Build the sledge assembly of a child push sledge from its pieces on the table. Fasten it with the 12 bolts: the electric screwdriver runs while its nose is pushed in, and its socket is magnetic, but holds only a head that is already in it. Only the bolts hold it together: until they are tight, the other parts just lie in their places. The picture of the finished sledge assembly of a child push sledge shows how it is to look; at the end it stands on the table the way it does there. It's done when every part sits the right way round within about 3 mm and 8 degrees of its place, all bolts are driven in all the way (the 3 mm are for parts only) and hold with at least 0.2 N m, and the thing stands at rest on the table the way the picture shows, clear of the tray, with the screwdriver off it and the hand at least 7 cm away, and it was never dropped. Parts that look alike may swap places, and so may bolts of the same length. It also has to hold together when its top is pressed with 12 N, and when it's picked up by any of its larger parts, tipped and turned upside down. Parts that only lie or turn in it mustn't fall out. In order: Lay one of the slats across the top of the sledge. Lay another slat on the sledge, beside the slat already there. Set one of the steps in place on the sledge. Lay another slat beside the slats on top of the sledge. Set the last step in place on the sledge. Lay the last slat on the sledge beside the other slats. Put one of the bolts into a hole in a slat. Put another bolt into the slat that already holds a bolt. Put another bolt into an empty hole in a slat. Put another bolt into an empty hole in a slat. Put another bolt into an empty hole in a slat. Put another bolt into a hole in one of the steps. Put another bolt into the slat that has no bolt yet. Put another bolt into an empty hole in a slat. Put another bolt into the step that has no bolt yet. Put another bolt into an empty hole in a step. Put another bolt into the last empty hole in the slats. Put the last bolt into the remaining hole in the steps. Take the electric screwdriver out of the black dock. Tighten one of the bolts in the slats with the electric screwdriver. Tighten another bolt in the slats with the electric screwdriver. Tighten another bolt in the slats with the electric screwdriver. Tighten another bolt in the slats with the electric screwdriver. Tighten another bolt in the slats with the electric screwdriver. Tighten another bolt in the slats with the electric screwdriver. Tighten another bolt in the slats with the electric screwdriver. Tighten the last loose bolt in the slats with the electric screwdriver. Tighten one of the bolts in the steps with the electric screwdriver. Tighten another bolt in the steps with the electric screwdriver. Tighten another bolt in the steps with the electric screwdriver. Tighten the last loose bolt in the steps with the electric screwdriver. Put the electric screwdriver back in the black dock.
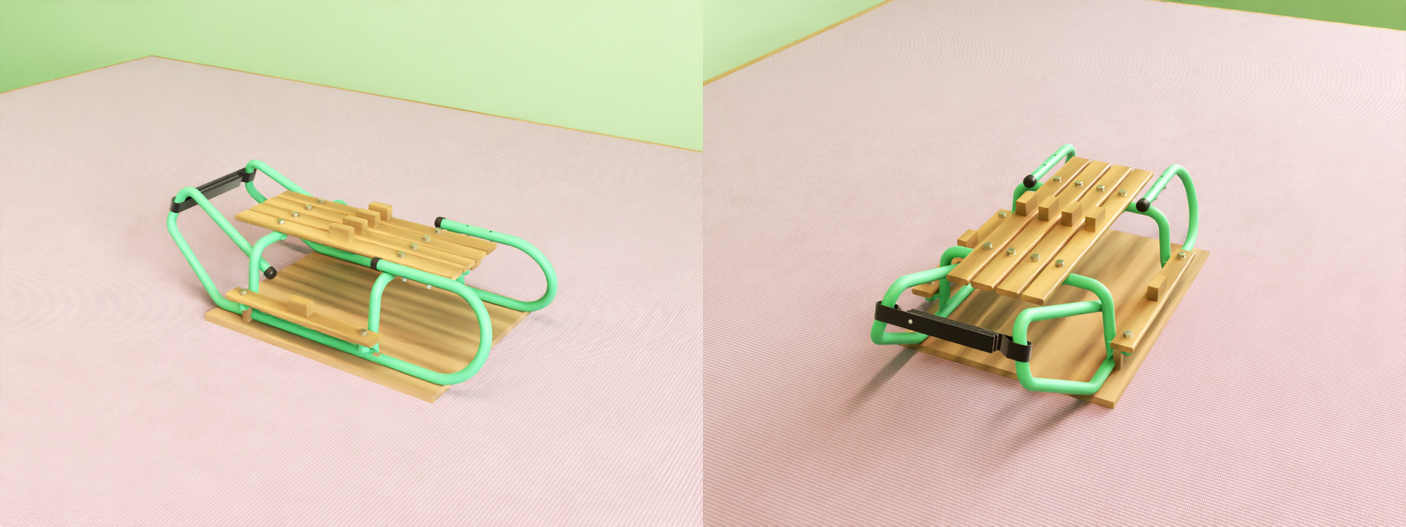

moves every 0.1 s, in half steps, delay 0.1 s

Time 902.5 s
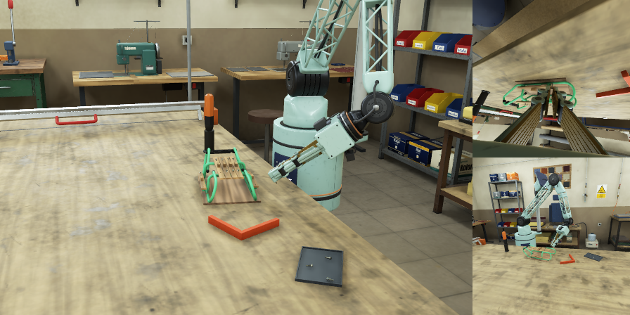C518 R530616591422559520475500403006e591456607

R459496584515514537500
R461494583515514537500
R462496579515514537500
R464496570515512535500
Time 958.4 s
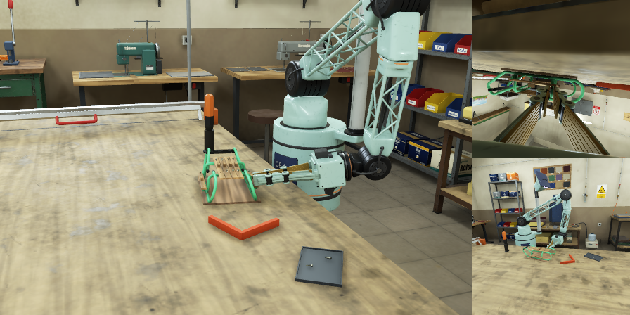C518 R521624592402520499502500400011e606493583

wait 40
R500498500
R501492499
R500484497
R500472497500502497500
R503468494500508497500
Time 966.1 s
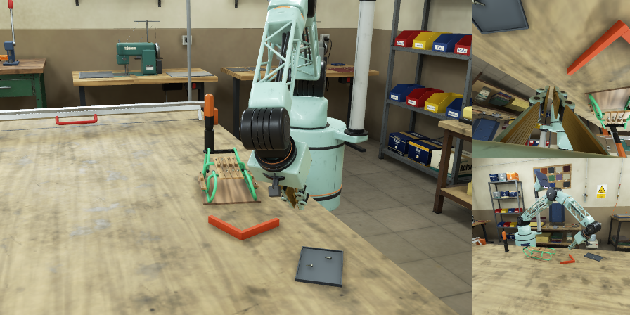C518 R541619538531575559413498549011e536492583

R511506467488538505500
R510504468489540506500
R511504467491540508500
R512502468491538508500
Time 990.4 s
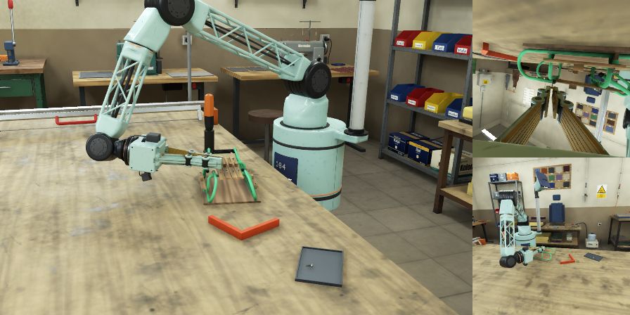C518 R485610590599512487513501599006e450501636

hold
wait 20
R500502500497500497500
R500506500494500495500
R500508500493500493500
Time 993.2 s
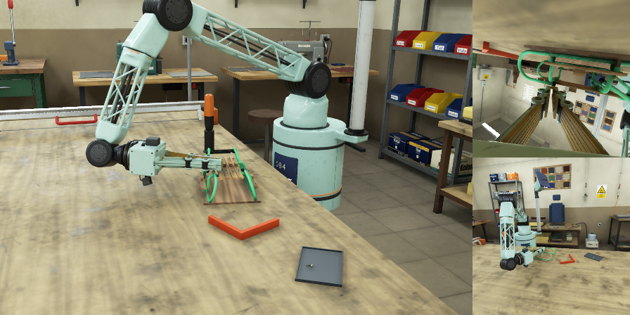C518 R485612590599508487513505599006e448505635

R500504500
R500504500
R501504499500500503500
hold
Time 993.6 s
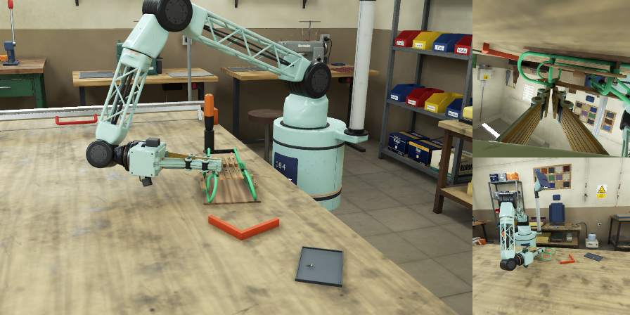C518 R485613589599508487513505599006e448505635

R500504500
hold
R500504500
R500504500
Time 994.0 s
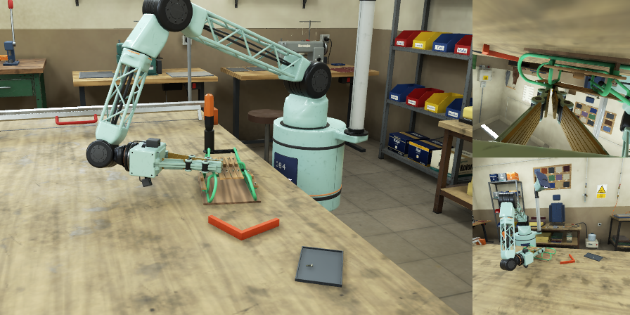C518 R485613589599509487513505599006e448505635

hold
R500500500
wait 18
R500498500
hold
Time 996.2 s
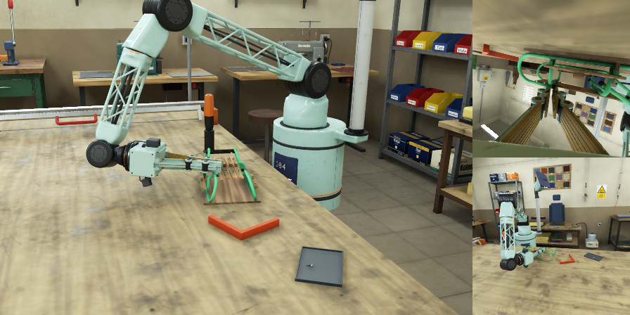C518 R485613589599509487513505599006e448505635

R500498500
hold
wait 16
R500500500501500501500
R500500500503500503500
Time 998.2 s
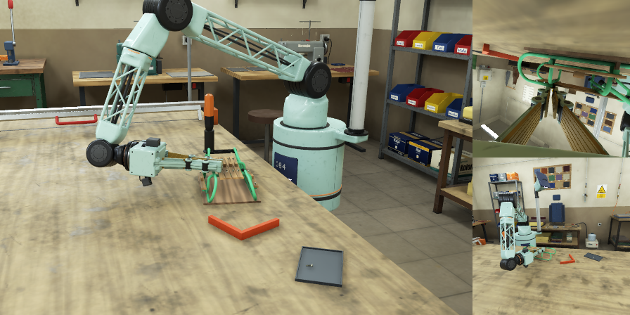C518 R485613589599509487513505599006e449505635

hold
hold
R500502500
R500504500
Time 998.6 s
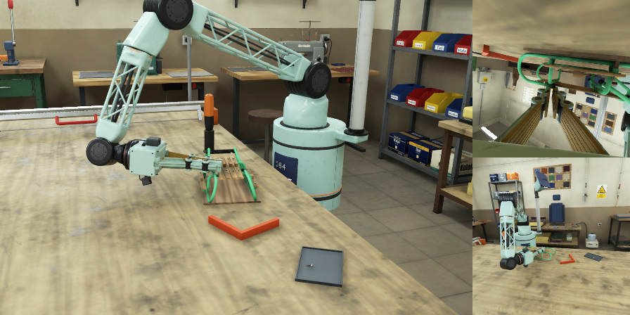C518 R485613589599511487513504599006e449504636

hold
hold
hold
hold
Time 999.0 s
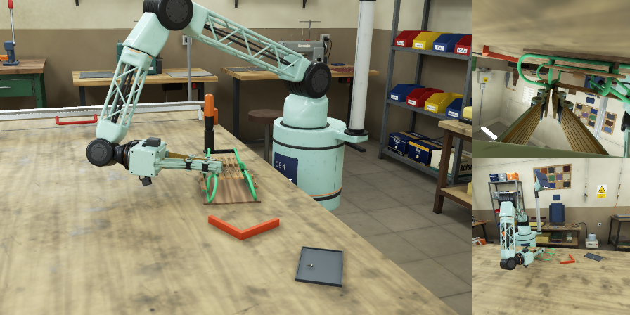C518 R485613589599510487513504599006e449504635

hold
hold
hold
hold
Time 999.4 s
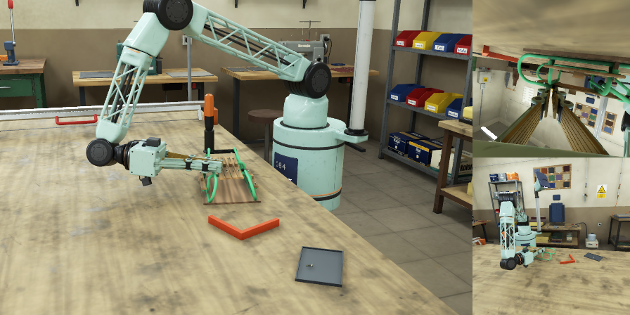C518 R485613589599510487513504599006e449504635

hold
hold
hold
hold
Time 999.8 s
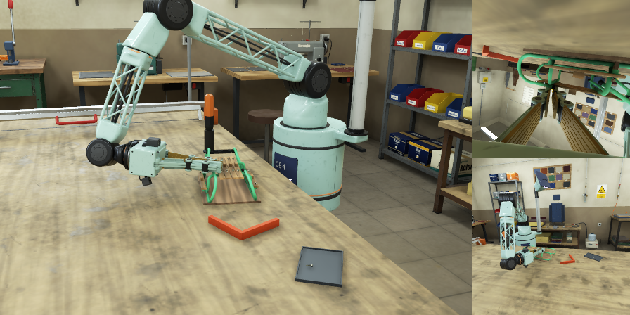C518 R485613589599510487513504599006e449504635

hold
hold
hold
hold
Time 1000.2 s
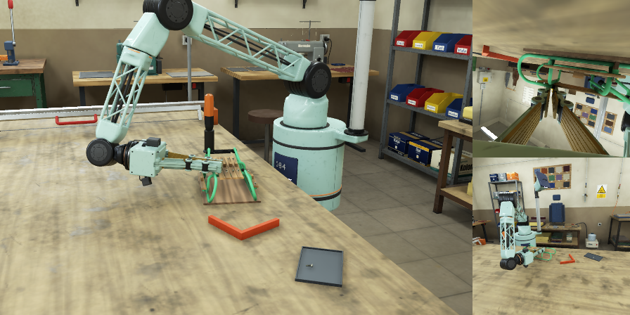C518 R485613589599510487513504599006e449504635

hold
R500502500501500501514
R500502500501500501505
hold
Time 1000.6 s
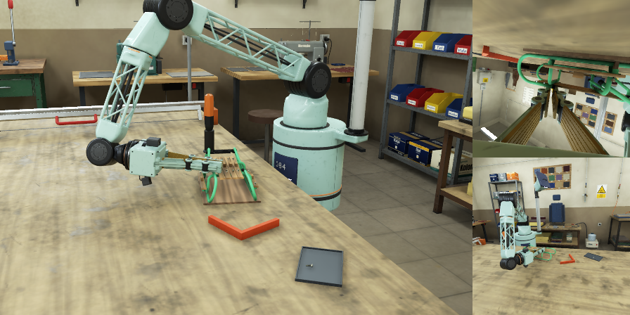C518 R485613589599511487513503599017e449504635

hold
hold
hold
hold
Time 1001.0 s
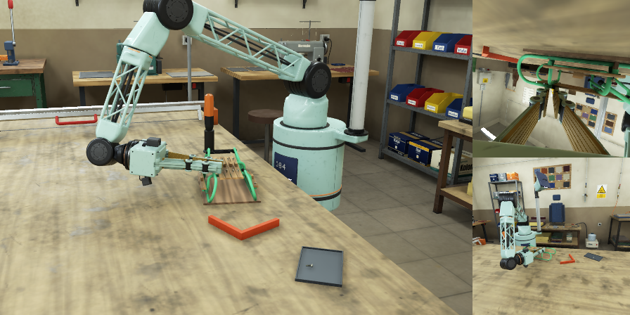C518 R485613589599511487512503599011e449504635

hold
hold
hold
hold
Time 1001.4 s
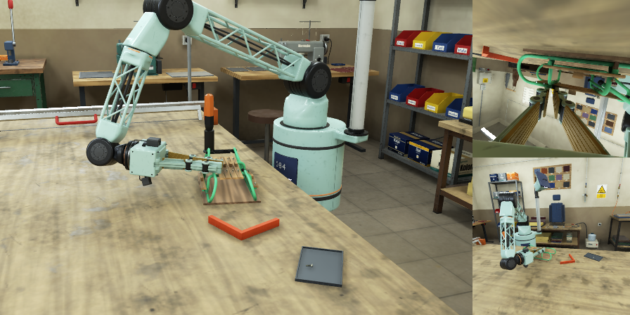C518 R485613589599511487512503599011e449504635

hold
hold
hold
hold
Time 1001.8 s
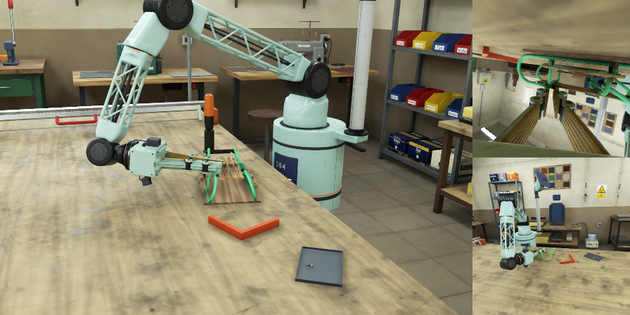C518 R485613589599511487512503599011e449504635

hold
hold
hold
hold
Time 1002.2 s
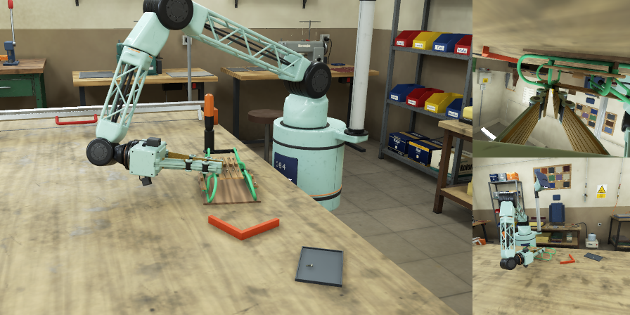C518 R485613589599511487512503599011e449504635

hold
hold
hold
hold
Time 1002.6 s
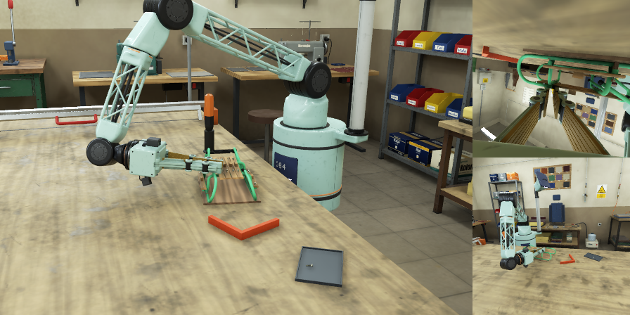C518 R485613589599511487512503599011e449504635

hold
hold
hold
hold
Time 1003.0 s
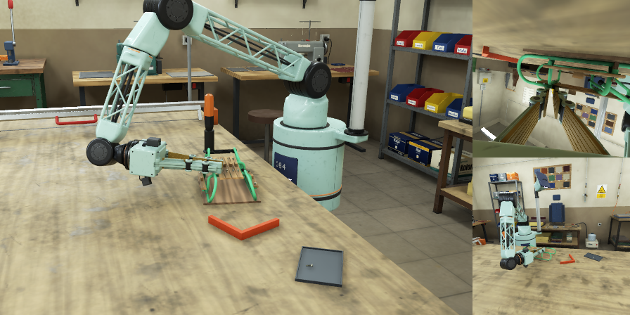C518 R485613589599511487512503599011e449504635

hold
hold
hold
hold
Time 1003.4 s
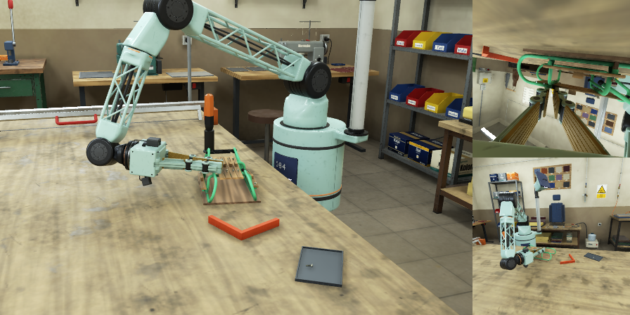C518 R485613589599511487512503599011e449504635

hold
hold
hold
hold
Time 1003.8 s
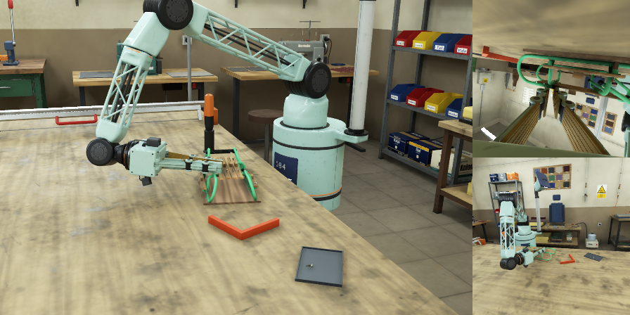C518 R485613589599511487512503599011e449504635

hold
hold
hold
hold
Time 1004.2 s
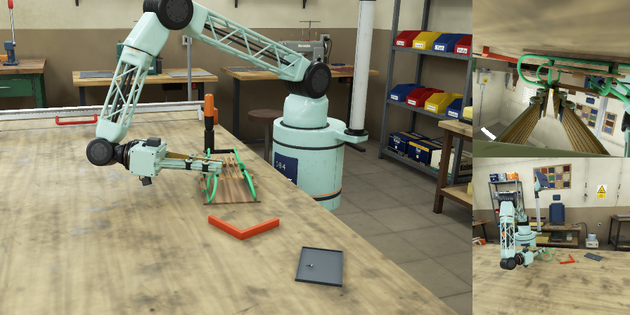C518 R485613589599511487512503599011e449504635

hold
hold
hold
hold
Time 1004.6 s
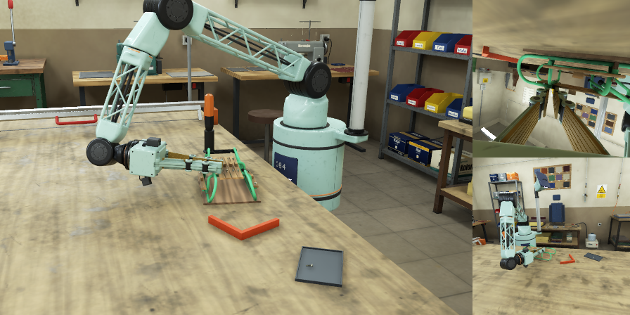C518 R485613589599511487512503599011e449504635

hold
hold
hold
hold
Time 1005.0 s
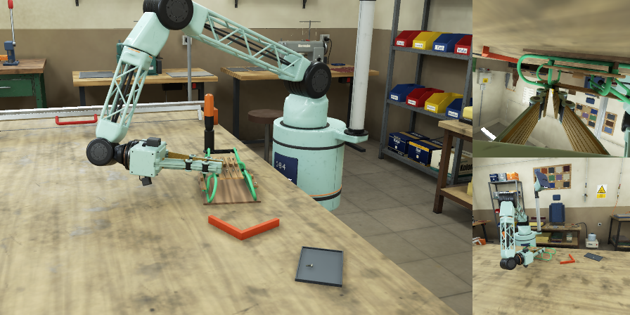C518 R485613589599511487512503599011e449504635

hold
hold
R500496500
R499490499
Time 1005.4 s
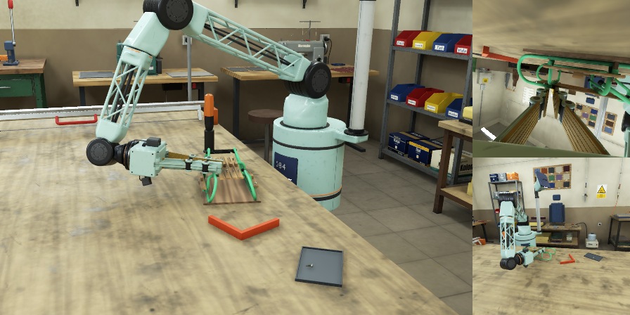C518 R485613589599511487512503599011e449504636

R501480496499500501500
R504472490499500504500
R518474468502502513500
R535484440504504522500
